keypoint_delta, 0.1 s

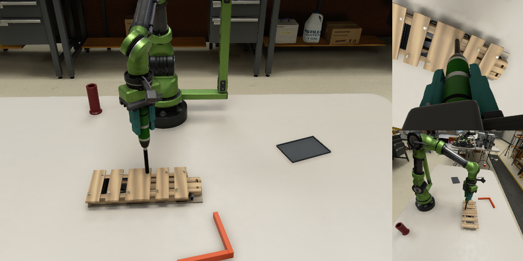R -137 524 801, 0 100 -1, 81 1 59, 31. Camera 723, 0 56 83, 100 0 0

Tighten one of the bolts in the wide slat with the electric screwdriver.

R500508500525500518475499482
